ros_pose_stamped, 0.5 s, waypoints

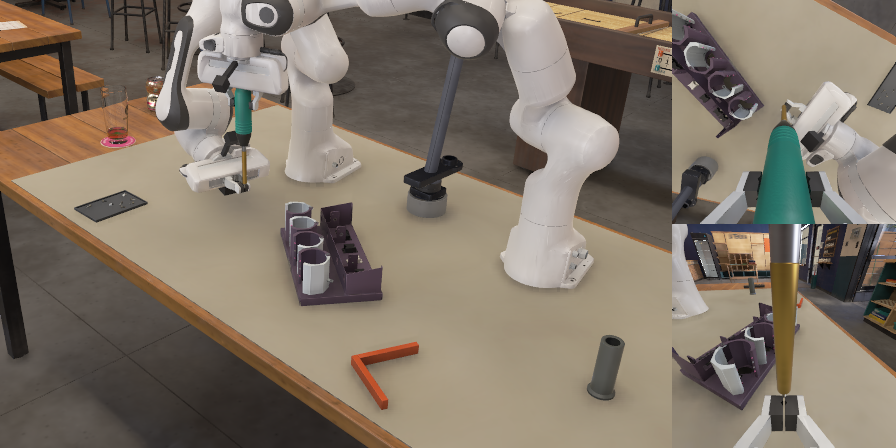R 427 -211 120, 17 96 -22, 99 -17 0, 2. L 430 -199 326, 0 0 -100, 38 -93 0, 36. Camera 1479 1068 888, -65 -61 -46, -70 72 4
right_pose: {position: {x: 0.4275, y: -0.2113, z: 0.1196}, orientation: {x: -0.597, y: -0.502, z: -0.479, w: 0.403}}
right_gripper: {position: 0.0017}
left_pose: {position: {x: 0.4298, y: -0.1992, z: 0.3261}, orientation: {x: -0.981, y: -0.192, z: -0.001, w: 0.001}}
left_gripper: {position: 0.0359}

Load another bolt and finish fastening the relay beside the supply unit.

right_pose: {position: {x: 0.4276, y: -0.2112, z: 0.1203}, orientation: {x: -0.597, y: -0.502, z: -0.479, w: 0.403}}
right_gripper: {position: 0.0000}
left_pose: {position: {x: 0.4299, y: -0.2003, z: 0.3262}, orientation: {x: -0.998, y: 0.064, z: -0.001, w: 0.001}}
left_gripper: {position: 0.0262}
